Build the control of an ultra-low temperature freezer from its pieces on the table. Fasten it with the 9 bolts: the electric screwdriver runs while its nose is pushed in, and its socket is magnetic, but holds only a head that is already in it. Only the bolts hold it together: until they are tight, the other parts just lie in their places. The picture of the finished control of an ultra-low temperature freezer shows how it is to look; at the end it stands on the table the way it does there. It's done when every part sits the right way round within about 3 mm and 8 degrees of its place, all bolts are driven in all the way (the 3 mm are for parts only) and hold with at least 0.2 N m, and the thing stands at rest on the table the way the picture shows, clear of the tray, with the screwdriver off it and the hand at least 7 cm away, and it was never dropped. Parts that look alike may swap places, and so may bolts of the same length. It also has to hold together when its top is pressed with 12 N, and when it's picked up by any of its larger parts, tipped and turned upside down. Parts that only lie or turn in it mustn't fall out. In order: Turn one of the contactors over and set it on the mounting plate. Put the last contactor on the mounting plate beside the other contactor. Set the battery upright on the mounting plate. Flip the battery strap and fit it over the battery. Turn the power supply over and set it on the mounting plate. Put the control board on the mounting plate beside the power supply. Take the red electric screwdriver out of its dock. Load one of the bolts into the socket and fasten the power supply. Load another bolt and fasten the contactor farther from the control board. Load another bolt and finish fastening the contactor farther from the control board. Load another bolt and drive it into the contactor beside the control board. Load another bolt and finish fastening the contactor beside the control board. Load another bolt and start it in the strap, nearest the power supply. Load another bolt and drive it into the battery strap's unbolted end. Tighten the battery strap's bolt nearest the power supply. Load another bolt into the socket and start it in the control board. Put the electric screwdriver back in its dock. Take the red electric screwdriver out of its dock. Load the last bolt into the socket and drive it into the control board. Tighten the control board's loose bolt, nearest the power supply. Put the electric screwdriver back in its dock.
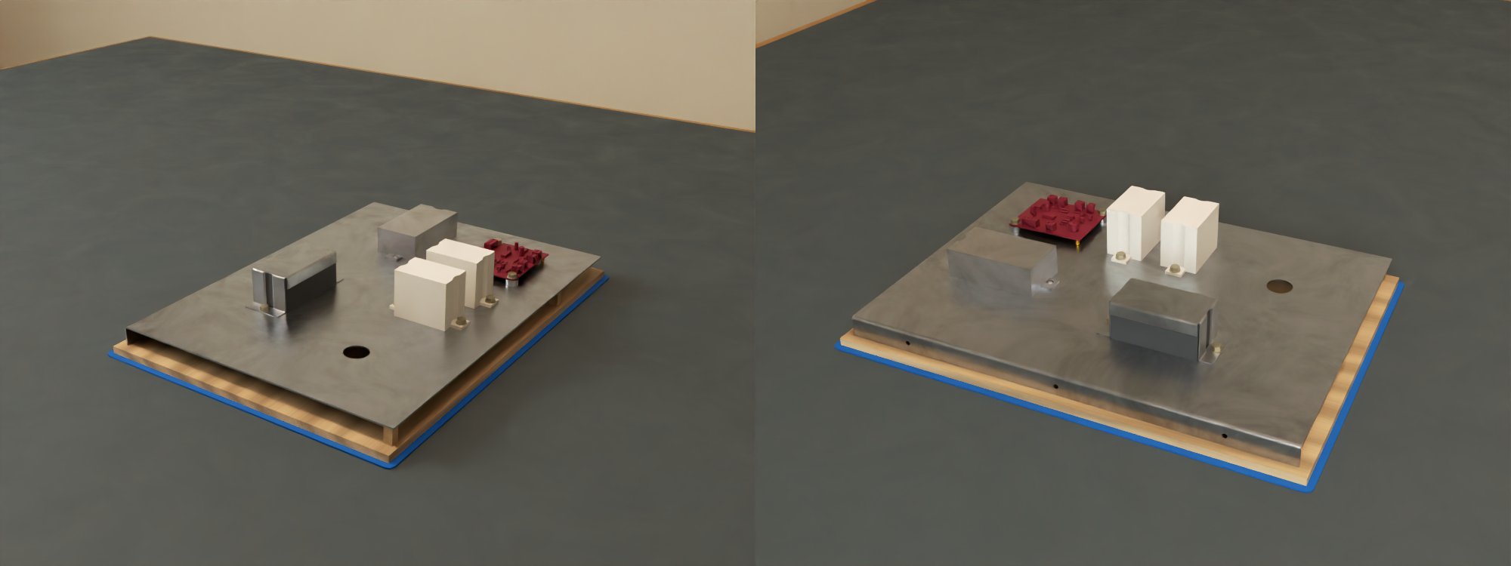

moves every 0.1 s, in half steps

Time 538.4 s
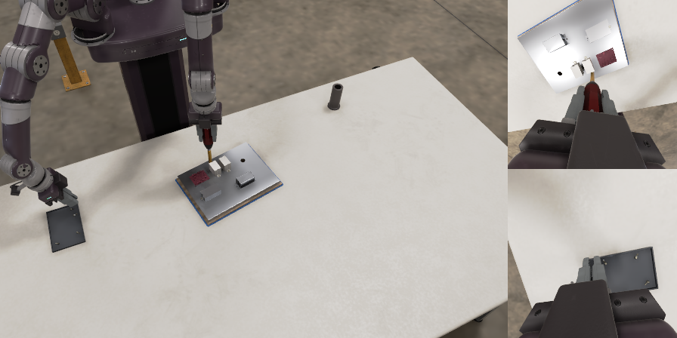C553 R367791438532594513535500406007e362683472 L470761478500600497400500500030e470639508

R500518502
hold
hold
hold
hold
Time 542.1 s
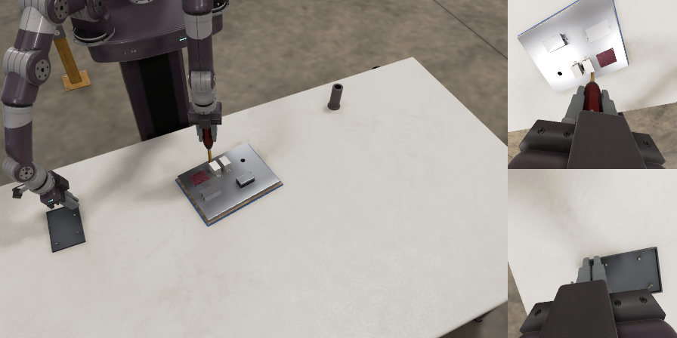C553 R367794438532594512535500406007e362685472 L470761478500600497400500500030e470639508

hold
hold
hold
hold
hold
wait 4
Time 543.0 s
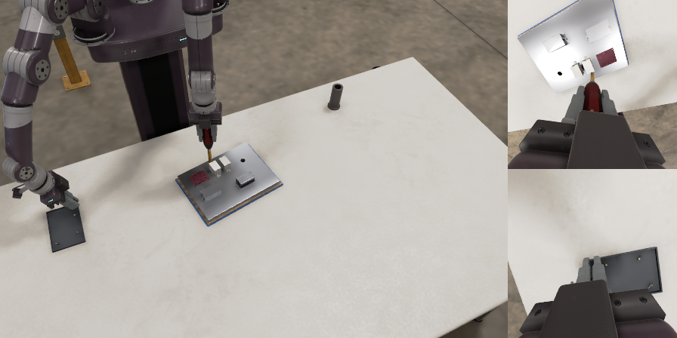C553 R367794438532594512535500406007e362685472 L470761478500600497400500500030e470639508

hold
hold
hold
hold
hold
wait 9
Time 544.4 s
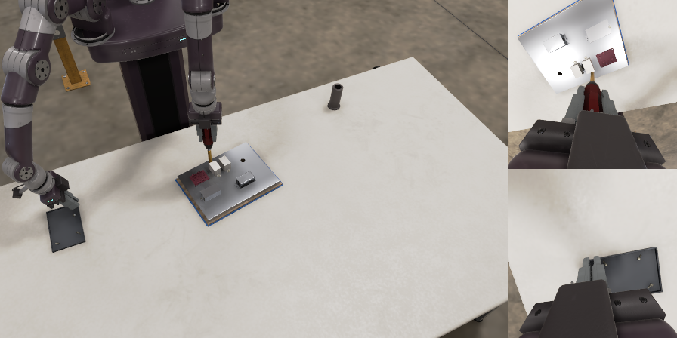C553 R367794438532594512535500406007e362685472 L470761478500600497400500500030e470639508

hold
hold
hold
hold
hold
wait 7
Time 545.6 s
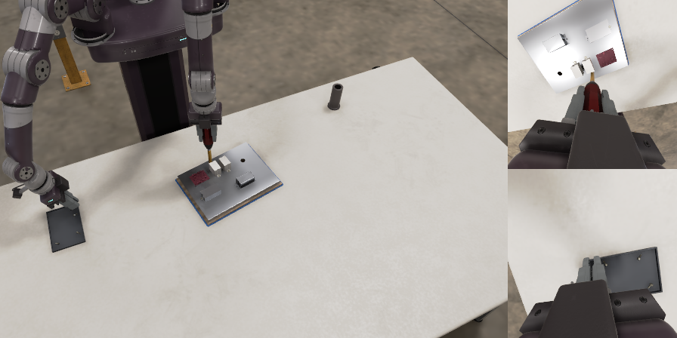C553 R367794438532594512535500406007e362685472 L470761478500600497400500500030e470639508

hold
hold
hold
hold
hold
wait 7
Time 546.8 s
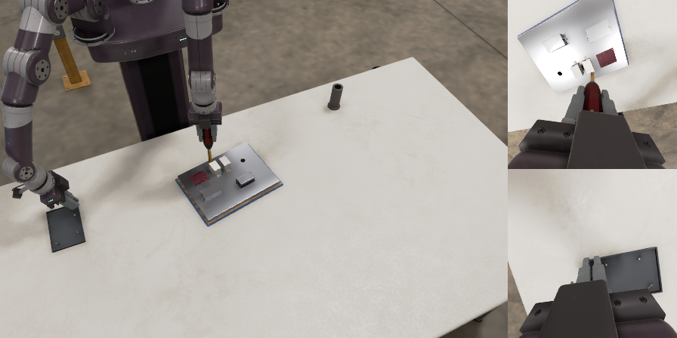C553 R367794438532594512535500406007e362685472 L470761478500600497400500500030e470639508

hold
hold
hold
hold
hold
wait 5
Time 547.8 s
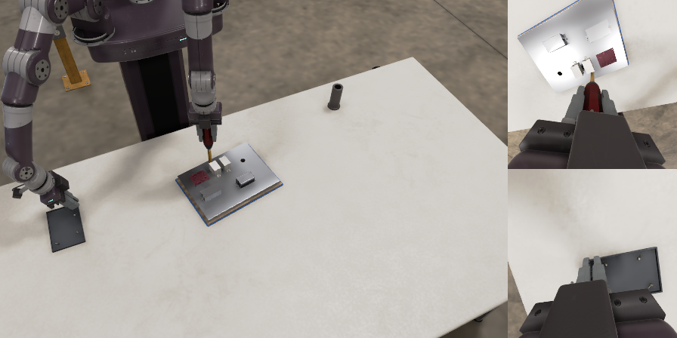C553 R367794438532594512535500406007e362685472 L470761478500600497400500500030e470639508

hold
L502498502
L504500499
L504502499500498500500
hold
L502500502
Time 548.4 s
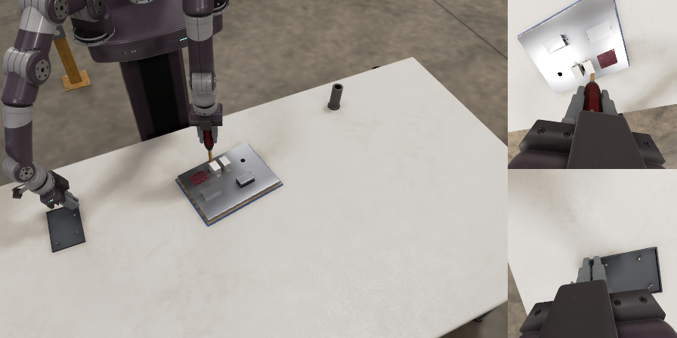C553 R367794438532594512535500406007e362685472 L471762477500600497400500499030e470640508

L501498504
L499498504
L498498502
L500498500
L502498498
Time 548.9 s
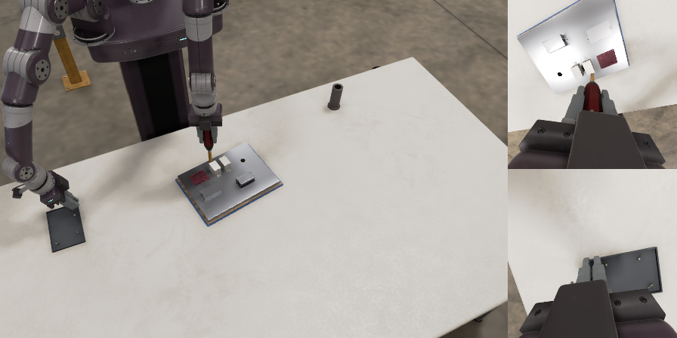C553 R367794438532594512535500406007e362685472 L470762477501600498400501499030e470641507

L504498499
L507498503
L505498505
L501498506
L499498504500500498500
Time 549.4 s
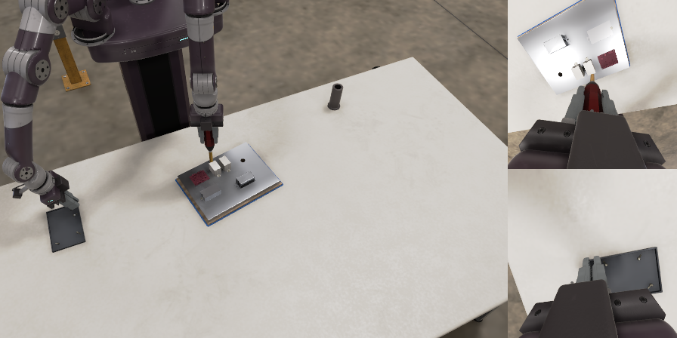C553 R367794438532594512535500406007e362685472 L471762477500600497400500499030e471641507

hold
L500498502
L500498502
L500498502
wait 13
L501498504
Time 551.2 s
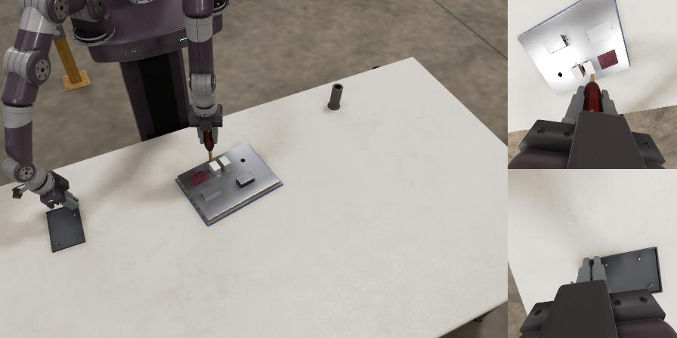C553 R367794438532594512535500406007e362685472 L471762477501600497400501499030e470641507

L501500504
hold
L500502502
L500506502
L501506504
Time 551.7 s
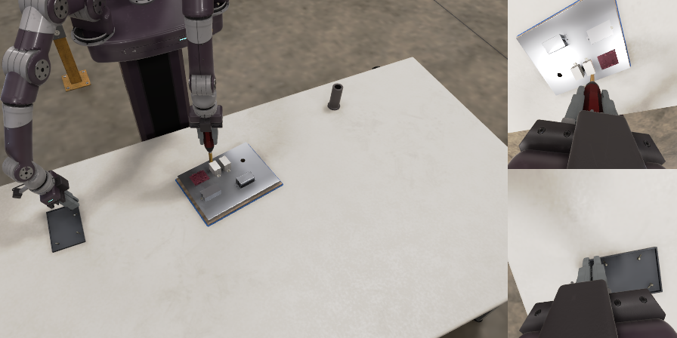C553 R367794438532594512535500406007e362685472 L471763477501600497400501499030e470642507

L501506504
hold
L500506502
hold
hold
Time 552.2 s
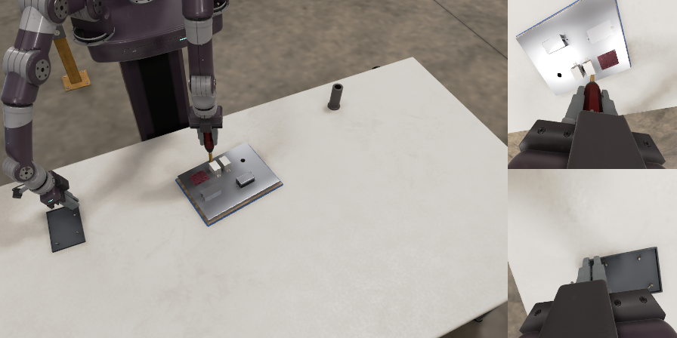C553 R367794438532594512535500406007e362685472 L471764477501600498400501499030e470642506

L501504504
hold
hold
hold
hold
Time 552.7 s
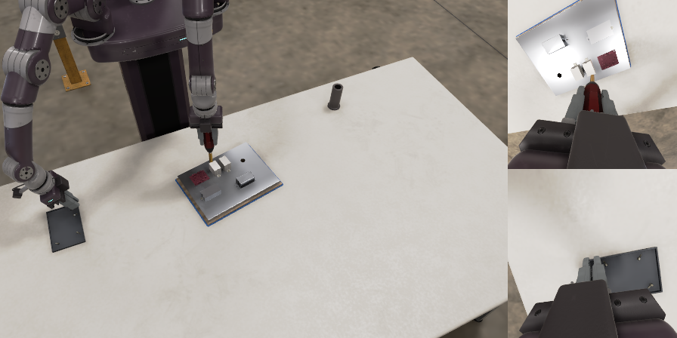C553 R367794438532594512535500406007e362685472 L471764477501600497400501499030e470642507

L501506504
hold
hold
hold
hold
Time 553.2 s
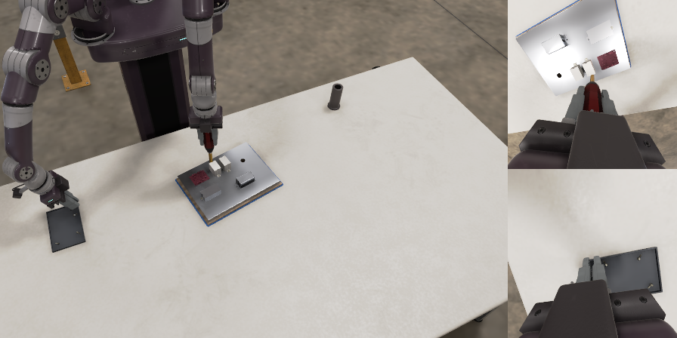C553 R367794438532594512535500406007e362685472 L471764477501600497400501499030e470642506

hold
L501506504
hold
hold
hold
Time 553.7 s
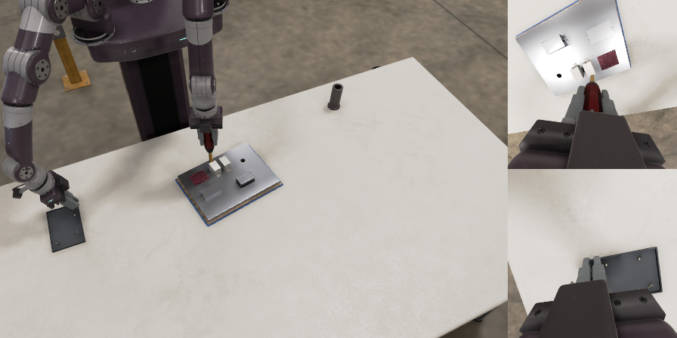C553 R367794438532594512535500406007e362685472 L471764477501600497400501499030e470643506

hold
L501506504
hold
hold
hold
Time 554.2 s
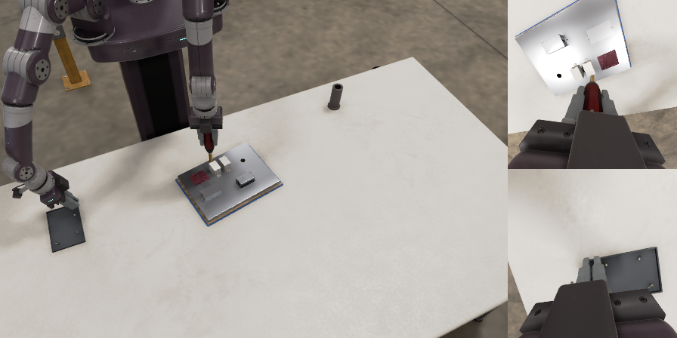C553 R367794438532594512535500406007e362685472 L471764477501600497400501499030e470643506

L499506504
L501506504
hold
hold
hold
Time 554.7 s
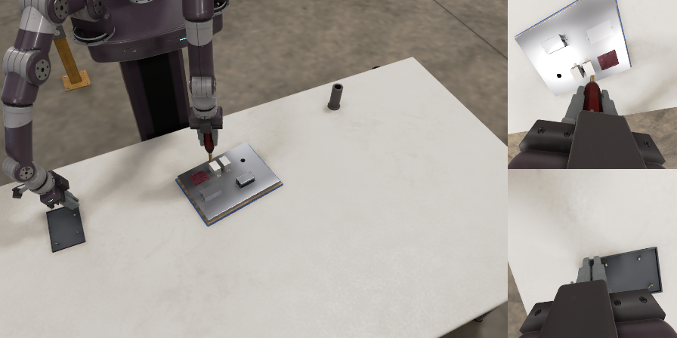C553 R367794438532594512535500406007e362685472 L471765477501600497400501499030e470643506

hold
L501506504
hold
hold
L501506504
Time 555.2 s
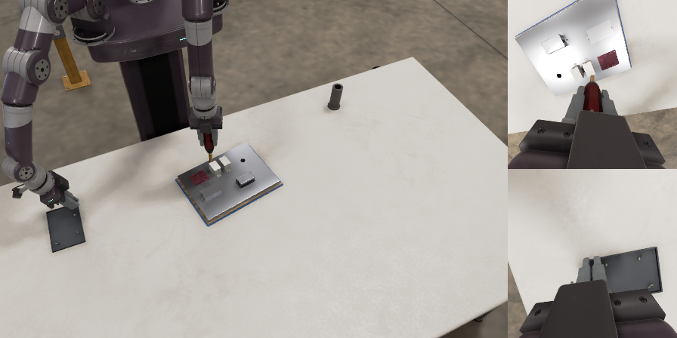C553 R367794438532594512535500406007e362685472 L471765477501600497400501499030e470643506

hold
hold
hold
L501504504
hold
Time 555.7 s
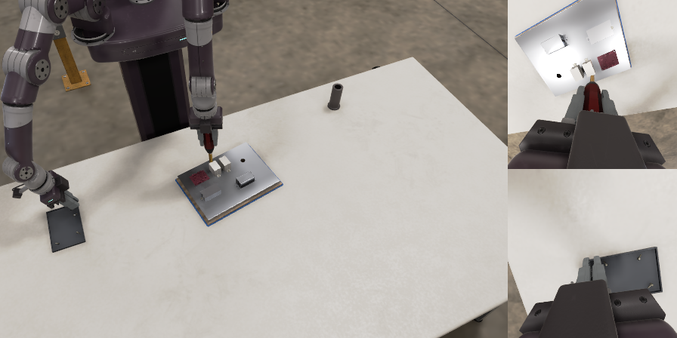C553 R367794438532594512535500406007e362685472 L471765477501600497400501499031e470643506

hold
hold
hold
hold
hold
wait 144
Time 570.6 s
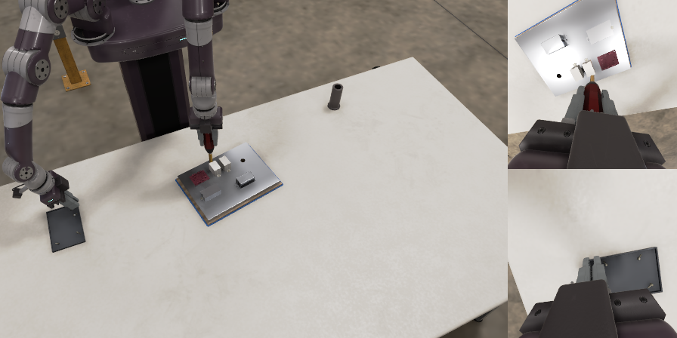C553 R367794438532594512535500406007e362685472 L471765477501600497400501499031e470643506

R500502502500492500500
R499508504500480500500
R499514504500480502500
R498516502500488502500
R501512504
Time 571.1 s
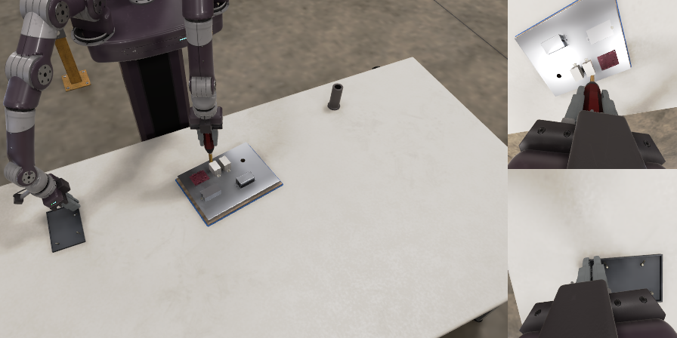C553 R367797438530594516546501411007e363689471 L471765477501600497400501499031e470643506

R500508502
R500504502498500500500
hold
hold
R500500502500500500503
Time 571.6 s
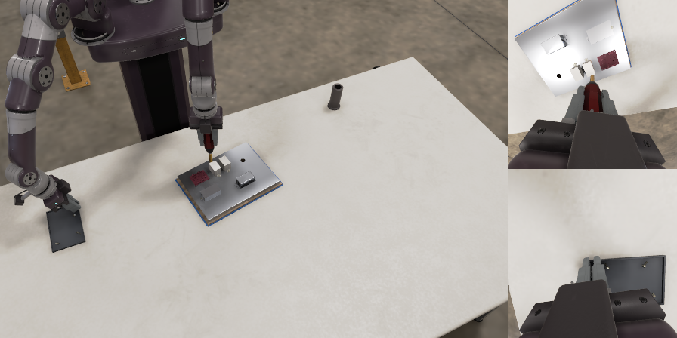C553 R367798438530594516547500412007e363690471 L471765477501600497400501499031e470643506

R502500502500500500503
R502500502500500500497
hold
R501500504
hold
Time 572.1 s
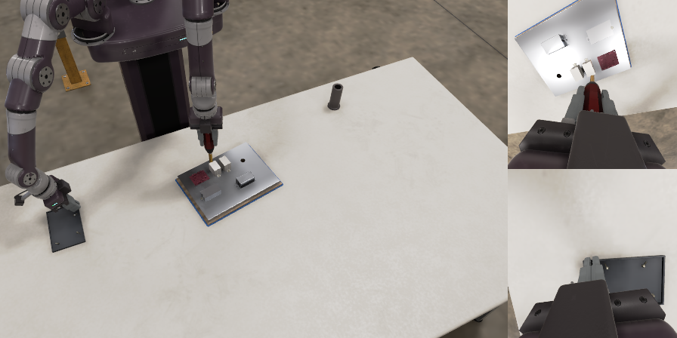C553 R367798438530594516547500412003e363690471 L471765477501600497400501499031e470643506

hold
R501500504500500500495
hold
hold
hold
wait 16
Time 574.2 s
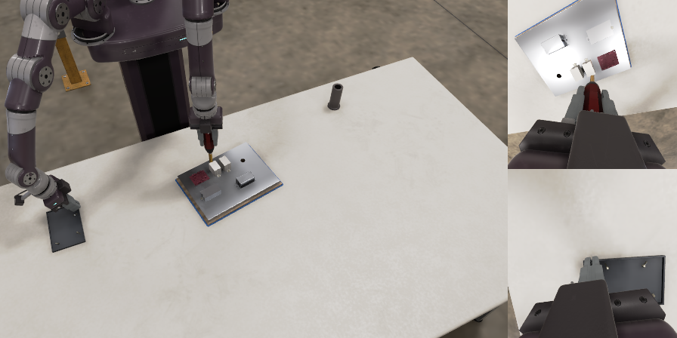C553 R367798438530594516547500412002e363690471 L471765477501600497400501499031e470643506

hold
hold
hold
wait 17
R501498504 L501504504
R501486504502502500500 L501494504
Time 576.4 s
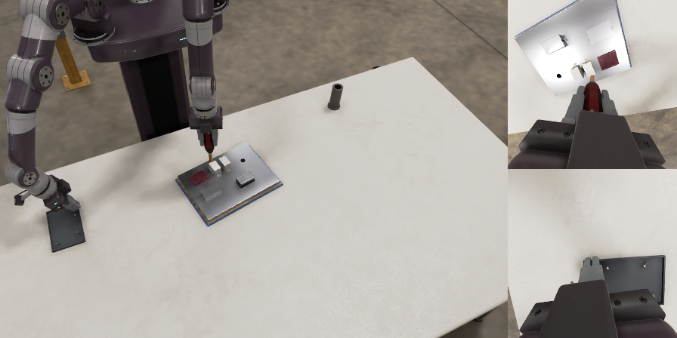C553 R367798438530594516547500412002e363690471 L471765477501600497400501499031e470643506

R500470502502508502500 L501482504
R503448503507522505500e499446494 L499472506
R510436510513538505500 L498460509
R528452525518556508500 L494448510498498502500e500462527
R548478541524572509500 L490442512497496507500
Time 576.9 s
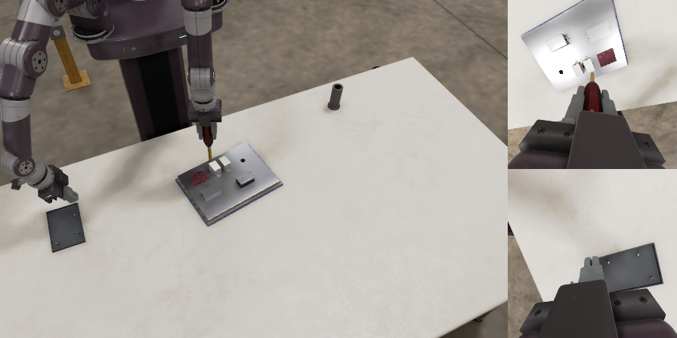C553 R370787441530594516520510403002e364677471 L470757478501600497400500499031e470636510

R559488547529578510500 L481452514495490513500
R563494546531580510500 L473472516494484518500
R563500546531580510500 L469488519494482520500
R561500544529578510500 L469492519494482522500
R562498548531578510500 L469492519495482524500
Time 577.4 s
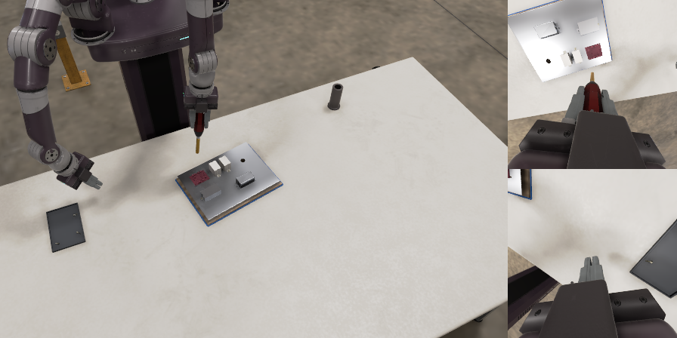C553 R386786452533593518448533421002e372670472 L463750483486599491402485485030e471629516

R562496548531580510500 L469492519495482524500
R564498548531578510500 L467492519495482524500e507500513
R564498548535578511500 L467494519494484522500
R561498546539578512500 L467496519495484524500
R562498548544578515500 L467498519497484523500
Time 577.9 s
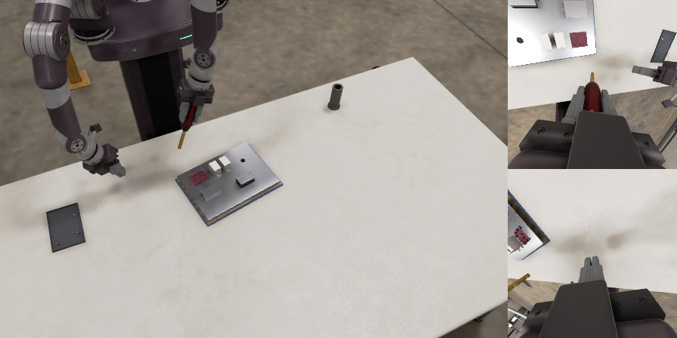C553 R403786464537591521409540490002e382667472 L454749487468593484411464471030e472630520

R562498548547576517500 L471498517498484521500
R562498548547576518500 L474498514498488517500
R562498548543576521500 L485498507498494511500
R559498547535576521500
R558500541522572516500
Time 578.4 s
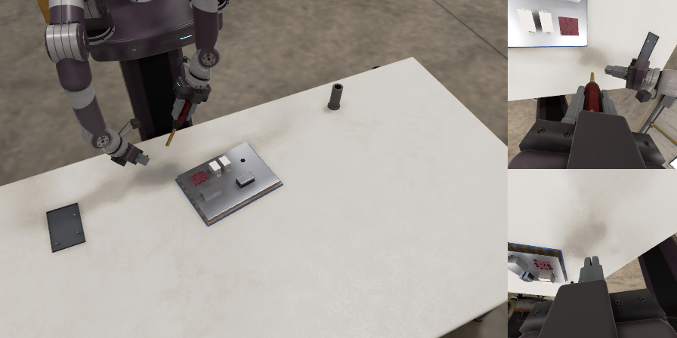C553 R419786476539587530425511565002e395667471 L449749490458589480419454464030e472632522

R555500535510566510500
R541498528506552507500
R527498523507536505500
R515500511507518503500
R505500503
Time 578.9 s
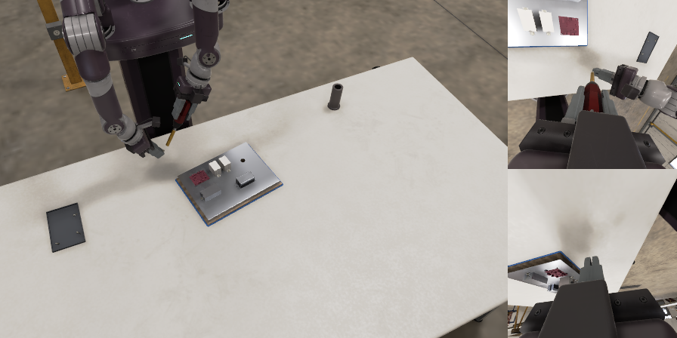C553 R429786483543588520458500591002e402666477 L449749490458589480419454464030e472632522

hold
R500498502500500498500
hold
hold
hold
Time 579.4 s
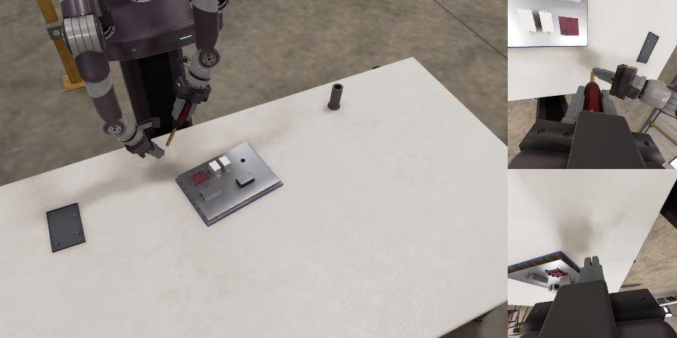C553 R429786483543588520458500591002e402666477 L449749490458589480419454464030e472632522

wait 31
R500496502
R509486504502500500500
R515476505
R513476505504500499500 L501496504
R511478504
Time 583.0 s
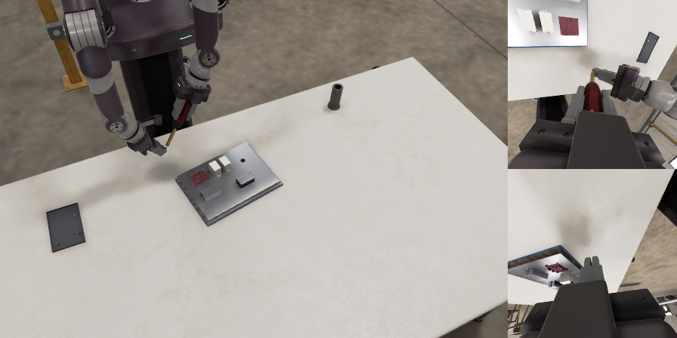C553 R432782483544587522458499591002e404663478 L449749490458589480419454464030e472632522

R507484505
R505490505
hold
R503498503
R501498504
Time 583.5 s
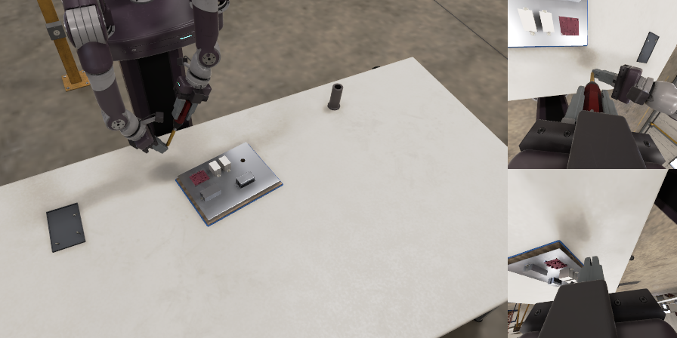C553 R433780483544587522458498591002e404661478 L449749490459589480419454464030e472632522

R499498504
R497496503
R496496501
R498496498
R502498498
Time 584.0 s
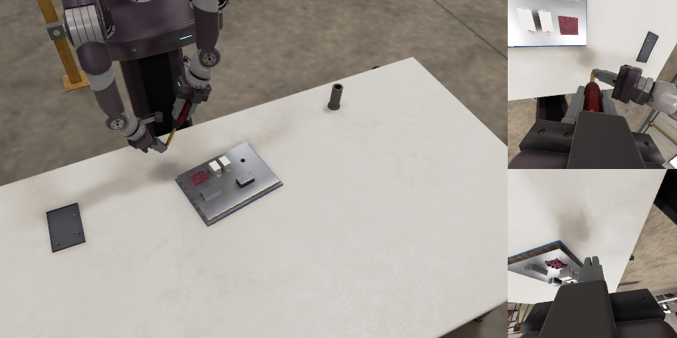C553 R432780483544587522458498591002e404661478 L449749490458588480419453464030e473632522

R504498499
R504500501
R501498504
hold
R501498504
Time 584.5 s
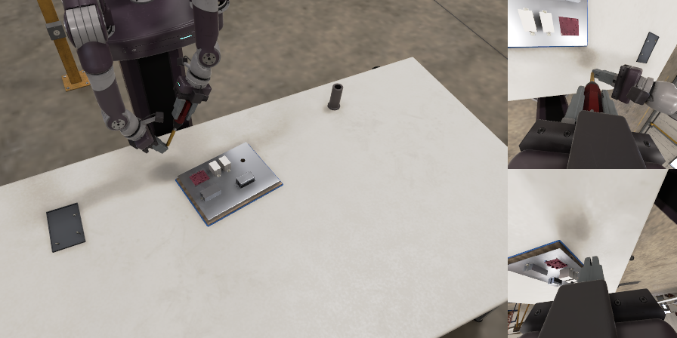C553 R433780483544587522458498591002e404661478 L449749490458589480419454464030e472632522

R503498503
R503498503
hold
hold
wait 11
R503494503
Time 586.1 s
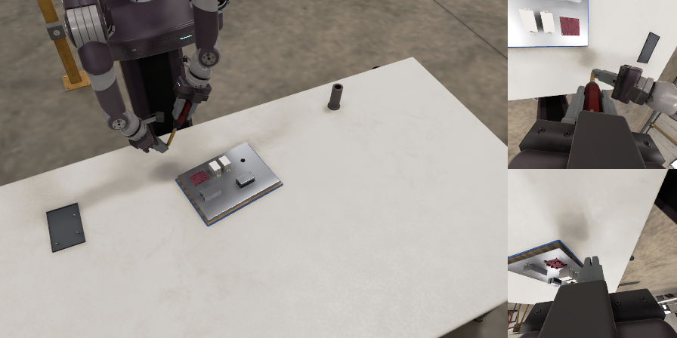C553 R433780484544587522458498591002e405661478 L449749490459589480419454464030e472632522

R505488505
hold
hold
R500496502
R498500500
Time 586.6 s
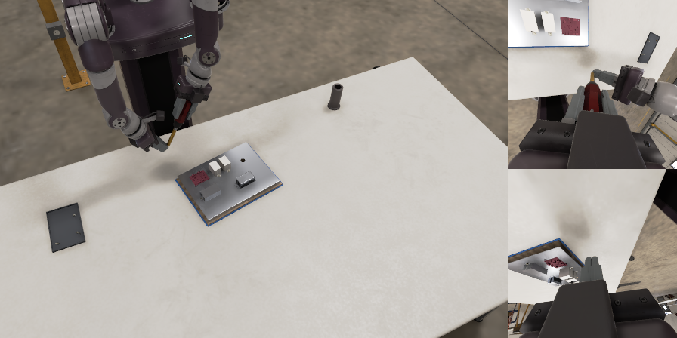C553 R433779484543587522458498591000e405660479 L449749490459589480419455464030e472631522

R498502502
hold
hold
R500498502
hold
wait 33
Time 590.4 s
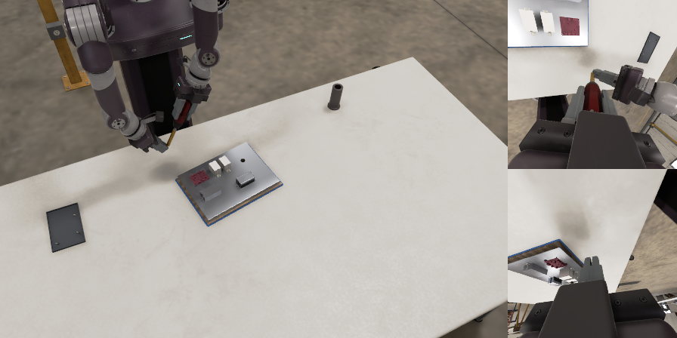C553 R433779484544587522458498591002e405660478 L449749490459589480419455464030e472632522

R501500504500500500514
hold
hold
hold
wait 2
R498502500
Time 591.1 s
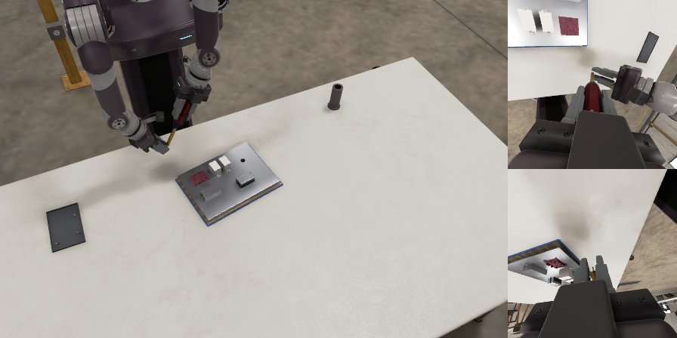C553 R433780484544587522458498591016e405660479 L449749490458589480419454464030e472632522

R491512498
R477514491504500501500
R462504484513502505500
R446496469519506510503 L505498497
R433498447514510515500 L518498488501502496500
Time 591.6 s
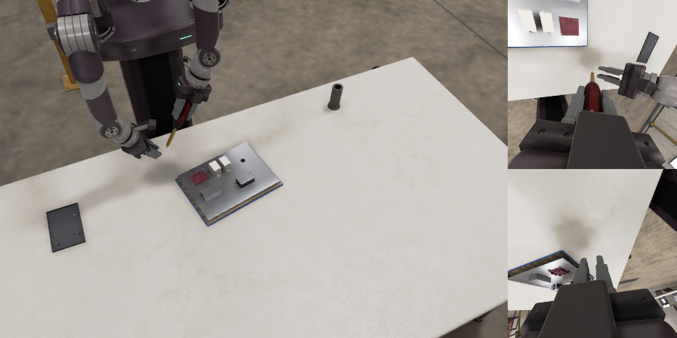C553 R425781479542586529460489591019e399663472 L449749490458589480419454464030e473632522

R429504429504514520495 L532496479502504489500
R427506420493518522500 L547494469503506485500
R427506418486520521497 L556496463504508481500
R427506418486520521500 L559498459504508481500
R425506418488520521500 L560498456504508481500
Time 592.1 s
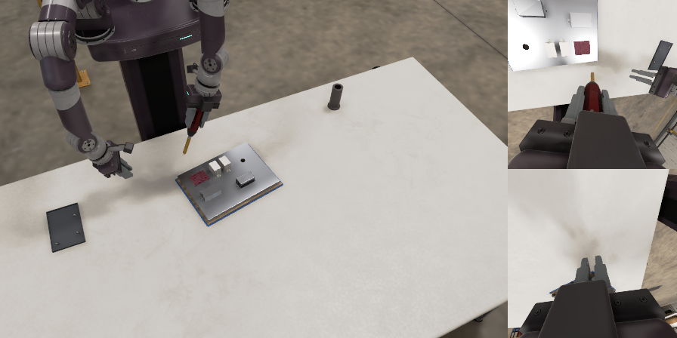C553 R405783458530594519478487597013e387662465 L461749480470594486411467468030e476631516

R425504418493520522500 L562498454506510480500
R427504420495520524500 L562498454506510478500
R427502420496522521500 L564500453504508479500
R426502422496522521497 L564502453504508481500
R426502422494522522507 L562500456506510480500
